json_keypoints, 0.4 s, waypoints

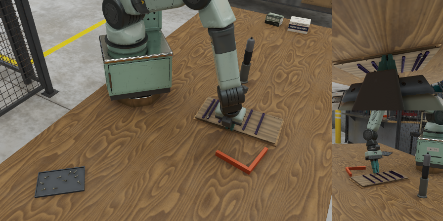R 313 295 29, -30 26 -92, -66 -75 0, 6. Camera 1068 -148 809, -74 19 -65, 24 97 1
{"arm": {"points": [348.8, 263.6, 139.2, 321.8, 304.8, 29.1, 304.5, 285.1, 29.0]}}

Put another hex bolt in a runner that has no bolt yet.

{"arm": {"points": [347.7, 263.8, 140.2, 325.9, 310.9, 30.1, 298.5, 279.6, 30.0]}}
